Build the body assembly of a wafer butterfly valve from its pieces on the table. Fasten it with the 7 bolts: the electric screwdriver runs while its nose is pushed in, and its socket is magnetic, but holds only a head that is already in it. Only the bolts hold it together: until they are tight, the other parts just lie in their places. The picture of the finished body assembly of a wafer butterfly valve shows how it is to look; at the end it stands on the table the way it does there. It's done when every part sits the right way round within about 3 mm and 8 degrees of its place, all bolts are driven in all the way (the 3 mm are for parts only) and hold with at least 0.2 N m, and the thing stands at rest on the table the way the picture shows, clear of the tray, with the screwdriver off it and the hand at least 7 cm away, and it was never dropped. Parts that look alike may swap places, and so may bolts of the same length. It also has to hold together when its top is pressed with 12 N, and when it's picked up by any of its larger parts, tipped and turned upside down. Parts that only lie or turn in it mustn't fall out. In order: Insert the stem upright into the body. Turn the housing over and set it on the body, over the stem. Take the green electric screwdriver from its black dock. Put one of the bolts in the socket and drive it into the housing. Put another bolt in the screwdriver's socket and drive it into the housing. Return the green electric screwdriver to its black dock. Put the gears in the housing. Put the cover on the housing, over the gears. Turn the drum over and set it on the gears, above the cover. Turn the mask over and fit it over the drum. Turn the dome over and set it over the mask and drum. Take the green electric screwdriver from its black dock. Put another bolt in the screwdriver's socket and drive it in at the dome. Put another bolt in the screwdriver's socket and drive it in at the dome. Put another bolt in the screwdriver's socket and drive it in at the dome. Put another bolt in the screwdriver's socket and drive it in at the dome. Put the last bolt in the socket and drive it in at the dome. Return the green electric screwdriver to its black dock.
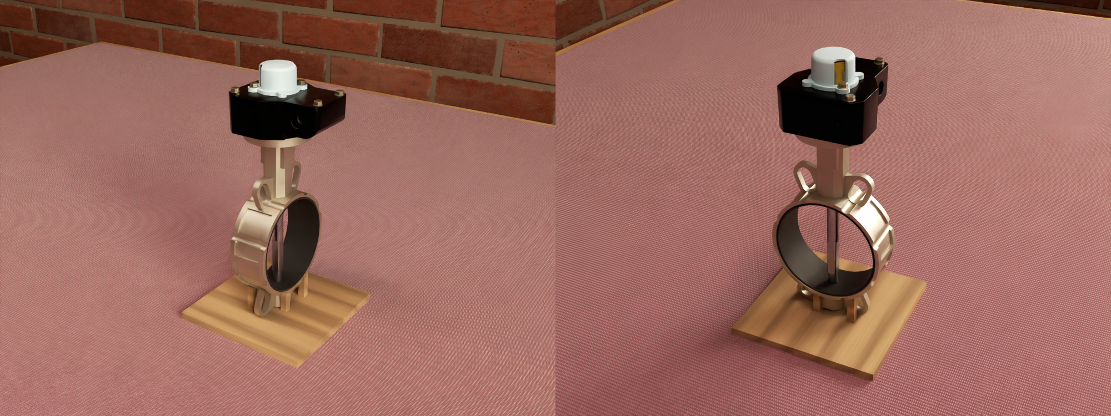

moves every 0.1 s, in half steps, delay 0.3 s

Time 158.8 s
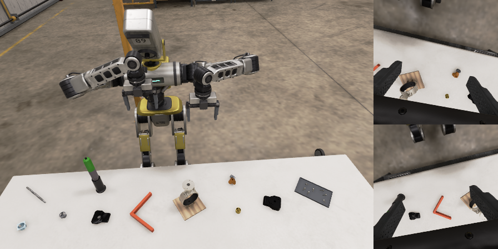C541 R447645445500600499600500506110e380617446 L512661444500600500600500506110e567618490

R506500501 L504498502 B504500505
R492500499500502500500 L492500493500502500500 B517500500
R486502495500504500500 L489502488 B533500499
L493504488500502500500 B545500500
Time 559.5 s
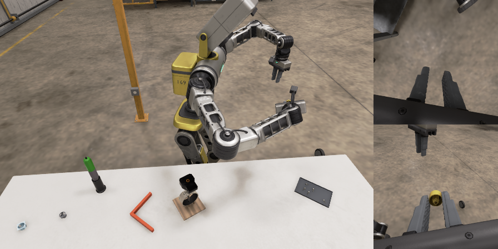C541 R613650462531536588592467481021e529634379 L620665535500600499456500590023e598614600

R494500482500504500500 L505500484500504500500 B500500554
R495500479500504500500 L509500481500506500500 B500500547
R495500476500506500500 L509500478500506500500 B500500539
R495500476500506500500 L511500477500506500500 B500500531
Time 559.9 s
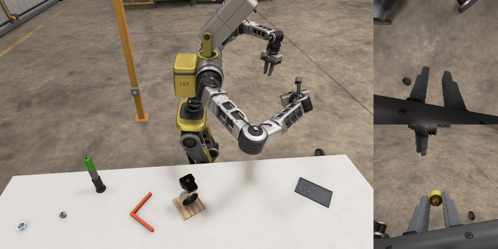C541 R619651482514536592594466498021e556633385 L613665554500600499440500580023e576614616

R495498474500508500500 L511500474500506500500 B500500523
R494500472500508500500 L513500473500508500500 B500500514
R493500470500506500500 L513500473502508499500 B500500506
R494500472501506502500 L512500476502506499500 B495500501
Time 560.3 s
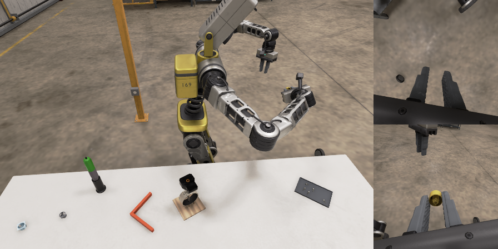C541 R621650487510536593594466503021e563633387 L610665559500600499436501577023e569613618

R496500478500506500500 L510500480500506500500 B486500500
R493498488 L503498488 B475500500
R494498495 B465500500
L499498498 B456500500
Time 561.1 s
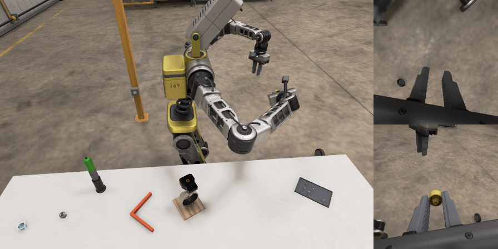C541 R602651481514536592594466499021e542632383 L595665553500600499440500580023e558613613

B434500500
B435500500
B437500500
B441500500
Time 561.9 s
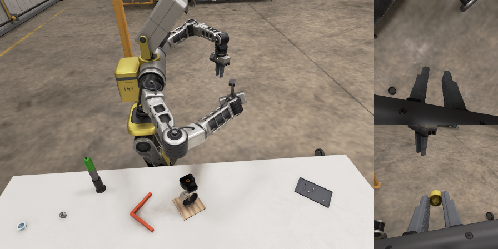C541 R546651477514536592594466499021e487632379 L540665549500600499440501580023e503613609

B482500500
hold
B499500497
R501502494 L505502494501502502500 B501500490
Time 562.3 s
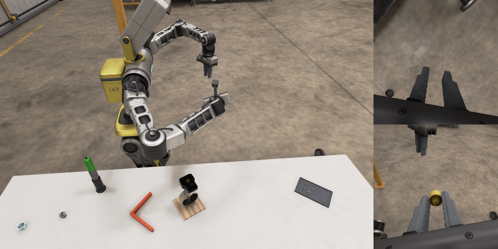C541 R530650475514536592594466498021e468632378 L524664548500600499440501580023e484613608

R496500485500504500500 L506500485500504500500 B500500482
R492500476500506500500 L508498477500506500500 B499500474
R491500474500506500500 L509498476500508500500e515492479 B499500467
R491500474500506500500 L509500476500508500500 B500500460
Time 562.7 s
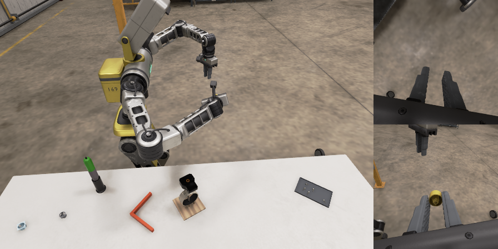C541 R530651471518536591594466495021e463631376 L526665544500600500443500582023e488613605

R492500476500506500500 L507500475500506500500 B500500453
R491500477500506500500 L507500475500506500500 B500500447
R489498478500506500500 L505500476500506500500 B499500441
R489500481500506500500 L503500478500506500500 B500500436
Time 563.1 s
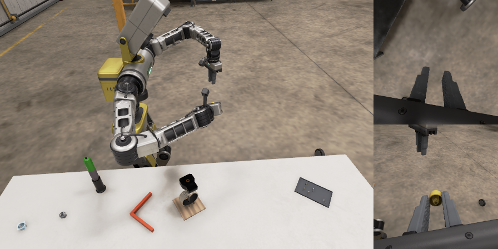C541 R524651456531536588592466482021e448631372 L531665528500600500456500590023e498612596

R488500484500504500500 L500500480 B500500431
R490500487501504502500 L500500483499504498500 B500500427
R492500489500504500500 L501500484499504498500 B500500424
R490500490500504500500 L499500486500504500500 B500500421
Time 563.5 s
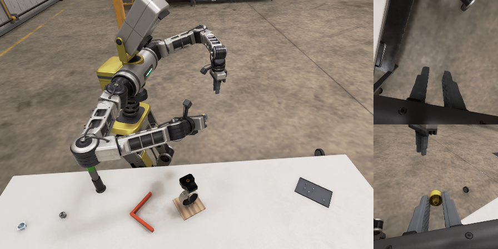C541 R511651434550536578586466461021e418629370 L534664503499600500478500598023e516612576

R491500492 L499500488 B500500419
R494500495500502500500 L497500492500502500500 B500500419
R496500498 B500500418
L499500498 B500500418
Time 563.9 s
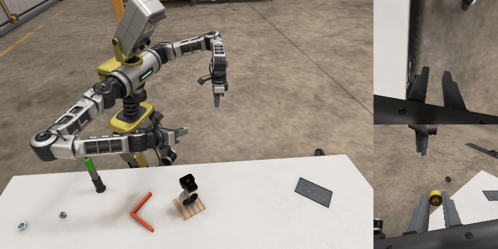C541 R490651413569536562572467439021e384628375 L531665473499600500504500600023e531612549

B500500419
R501500502 L501500502 B500500422
R504500502 L504500505 B500500424
R508500504500498500500 L505500506 B500500427
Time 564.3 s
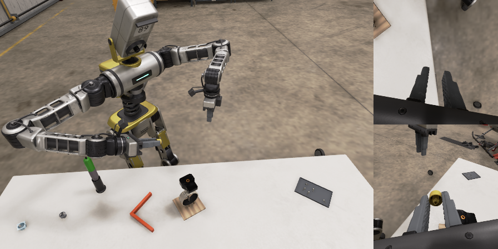C541 R465651398583536543554467423021e353628390 L520665446499600500530500595023e539612519

R510500503 L506500508500498500500 B500500431
R512500503500496500500 L509500508500496500500 B500500436
R516500501500496500500 L511500512500496500500 B500500442
R518500501500496500500 L512500513500496500500 B500500447
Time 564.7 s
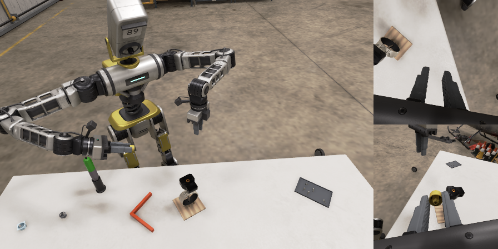C541 R441651392590536523536467413021e329628408 L505665426499600500551500586023e540612492

R518500501500494500500 L515500514500494500500 B500500453
R518500501500494500500 L517500512500494500500 B500500460
R523500501500494500500 L518500514500494500500 B500500468
R526498501500494500500 L519500516500494500500 B500500475
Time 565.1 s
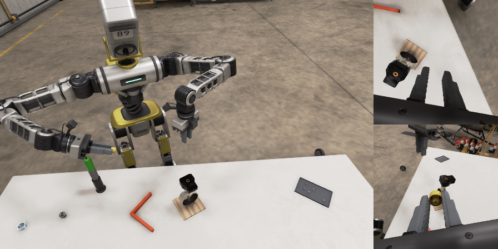C541 R425651390593536510523467409021e316629423 L494665415499600501562500578023e538612473

R526498501500494500500 L519500516500494500500 B500500482
R524500499500494500500 L519500516500494500500 B500500489
R526500498500494500500 L522500516500494500500
R524500499500494500500 L521500515500494500500
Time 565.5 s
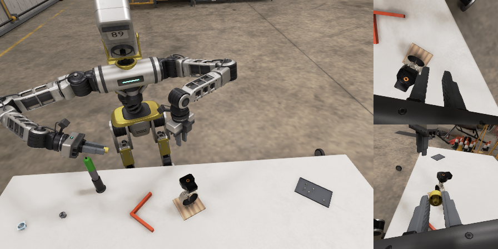C541 R420650390593536506519467408021e312631430 L489665411500600501566500575023e538612465

R518500501 L514500512500494500500
R510500500500498500500 L508500507
hold
hold
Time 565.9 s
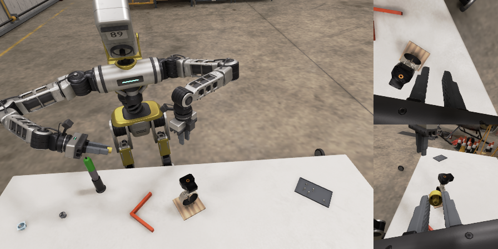C541 R424650390593536509522467408021e314632427 L493665414499600500563500577023e540613467

R500500500 L500500500
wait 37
R503498500502500499500 L499498498498500501505
R519486506510494490500 L490482497492498513500
R540470513519488479500 L478464494483494525500
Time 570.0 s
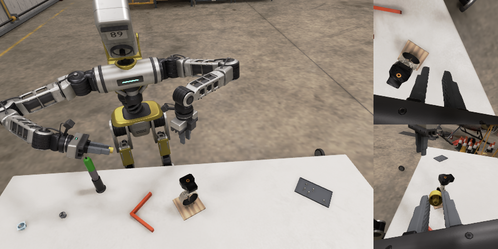C541 R425651390593536510522467408021e315632426 L493665414500600500563500578023e541613468

R556458518526482471500 L470450490477492537500
R564450520532478466500 L464440489475490543503
R570444520535474464500 L459430488471490549500
R571442522537472463500 L456424488471490551504
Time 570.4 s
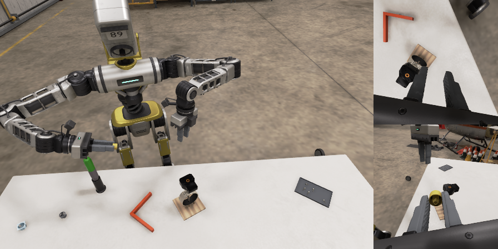C541 R431646392595525519525474407021e318634423 L490659413487599492559515579028e543613471

R568442522537470465500 L457420489473490555500
R563446518533472468500 L460420490472492556503e516518545
R554454515528474474500e579530472 L462420489473492555500
R540466513522478479500 L463420490475494553500
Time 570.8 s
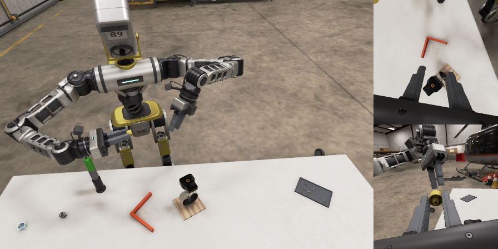C541 R446634397591491541540490409021e332644412 L481643411454583470541550576035e548616481

R522480506512488489500 L463434490477496547500
L466450488483496538500
L469468488489498526500
L473484487494500515506
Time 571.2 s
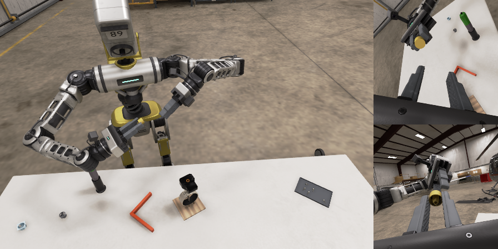C541 R456625400578467552555499417021e349651405 L473626409428551453511575565038e551620490

L478498487496500508500
L483504488
L491504494500500500497
hold
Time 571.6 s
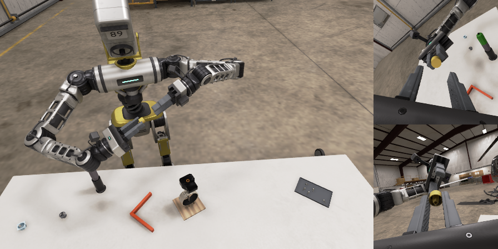C541 R456625400578466552555499417021e351652405 L466620405421534449497581559044e551623488

hold
hold
hold
hold
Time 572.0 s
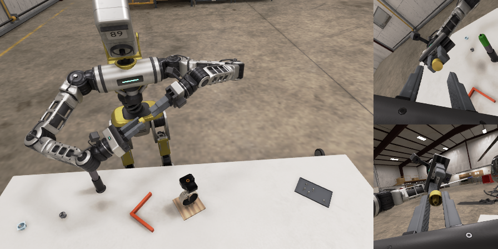C541 R456625400578467552555499417021e351652405 L465620405421534449497581559041e551623487

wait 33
L499502498500500500496
L492506496
L484510492500500500496
L479512488
L476512485
L478512487
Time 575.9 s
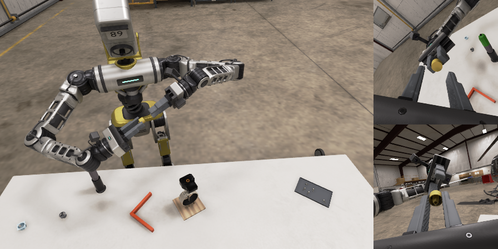C541 R456625400578467552555499417021e351652405 L464621404421534449497581559033e551623486

L482508489
L487506492
L492504493500498500503
L495502496
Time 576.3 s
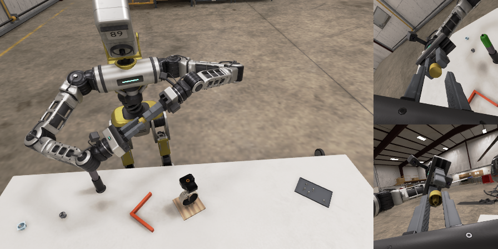C541 R456625400578467552555499417021e351652405 L458624401421534449497581559033e549623481

L497500500500500500496
L500500500
hold
hold
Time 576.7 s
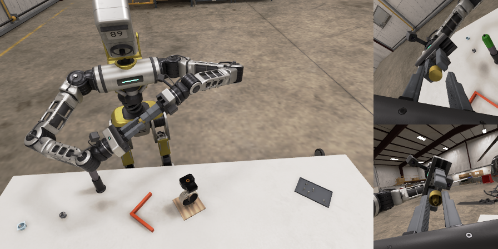C541 R456625400578467552555499417021e351652405 L457625400422534448496581559035e548623480

L500500500500500500468
hold
hold
hold
hold
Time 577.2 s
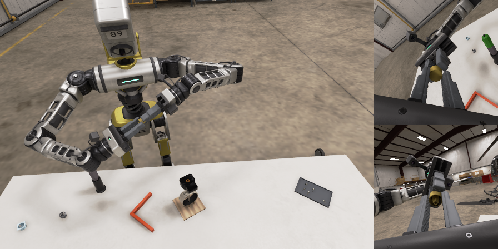C541 R456625400578467552555499417021e351652405 L457624400422534448496580559021e548623479

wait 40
R500500500500500500515
R500500500500500500512
hold
hold
R499500498
R490504493
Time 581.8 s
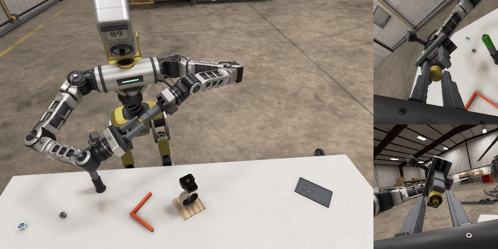C541 R456625400578467552555499417033e351652405 L457625400422534448496580559021e548623479

R476510485
R465512479498504504500 L502502499
R455508476496508511500 L505508496503500498500
R449500478492514523500 L514522492513498490500
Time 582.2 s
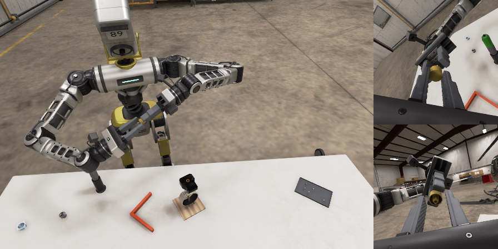C541 R455625398578467552555499417033e350652405 L457625400422534448496580559021e548623479

R445494483488522531500 L523538488521496485500
R443486487485528541500 L537558483531494475500e491478484
R444480489483532548500e418412541 L549578476539490466500
R443478487481532549500 L559586472544488462500
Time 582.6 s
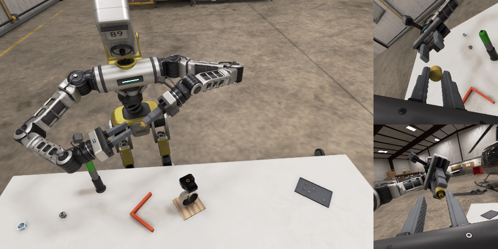C541 R445626393586479546548502412033e341648408 L459628399424541450499577564021e548623479

R443478487483530548500 L561590472545486459500
R450484490485528541500 L564592472543484458500
R460486493488522531500 L566588471542482456500
R475492496494512519500 L567586473541480455500
